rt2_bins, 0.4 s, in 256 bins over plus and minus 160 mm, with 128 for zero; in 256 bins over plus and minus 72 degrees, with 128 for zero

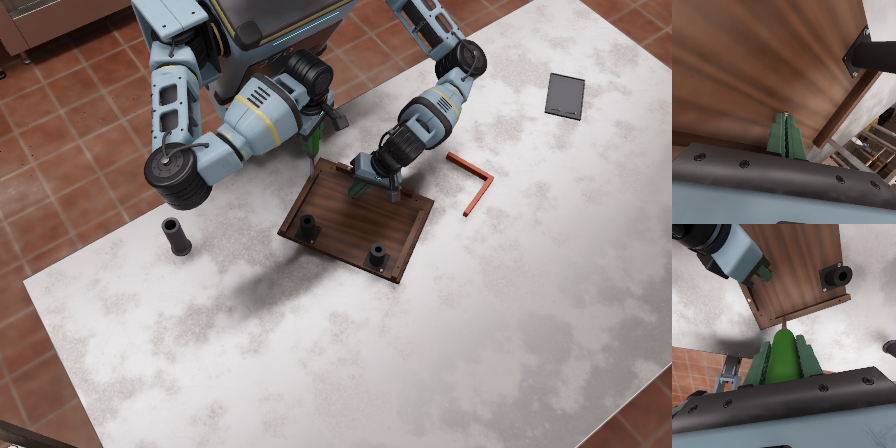R 338 -109 947, 0 0 -100, 40 -92 0, 33. L 422 -50 790, -27 -40 -87, -51 -71 49, 2. Base. Camera 986 -524 1961, -39 29 -88, 59 81 1

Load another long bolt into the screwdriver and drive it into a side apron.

0 130 129 128 127 129 129 255 128 128 128 128 128 128 254 128 128 128
